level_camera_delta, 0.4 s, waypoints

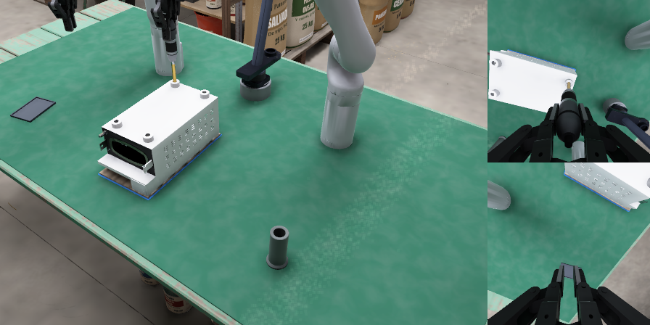R -461 525 1189, 0 100 0, -12 0 -99, 14. L -189 524 1138, 0 100 0, 29 0 96, 29. Camera 826, 0 65 76, 100 -1 0

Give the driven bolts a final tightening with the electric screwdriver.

R500500500500500500501 L500505499500500500471
